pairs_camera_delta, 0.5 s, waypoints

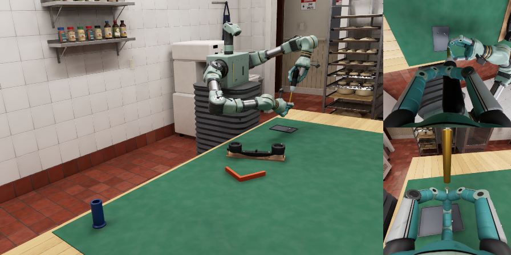R 589 -116 2067, 72 11 68, 46 66 -59, 0, tips 0 -8 132, 7 4 132, -6 4 131. L 638 -274 2043, -26 96 13, -14 9 -99, 29, tips 0 -9 137, -5 -17 143, -41 3 143. Base. Camera 671, -5 -95 -30

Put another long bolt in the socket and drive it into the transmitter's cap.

R: position x=-1 y=-1 z=+0 thumb thumb_x=+0 thumb_y=+2 thumb_z=-1 index index_x=-4 index_y=-2 index_z=-3 middle middle_x=+3 middle_y=-2 middle_z=-2 | L: position x=-2 y=+6 z=+0 rotation rx=-0.1 ry=+0.0 rz=+0.1 grip=-14 thumb thumb_x=+0 thumb_y=-9 thumb_z=-8 index index_x=-22 index_y=+32 index_z=-28 middle middle_x=+44 middle_y=-2 middle_z=-16 | base forward=+0 left=+0 turn_left=+0.0
